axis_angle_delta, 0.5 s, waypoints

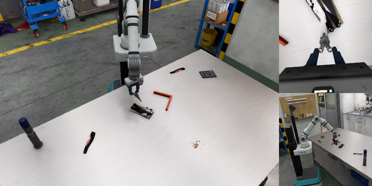R 590 -39 77, 1 0 -100, 37 -93 1, 41. Base. Camera 1509 -167 979, -70 13 -70, 16 99 2

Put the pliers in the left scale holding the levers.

position: 5.5 -1.6 -1.6; rotation: -0.02 0.01 1.00 26.2; gripper: 3.1
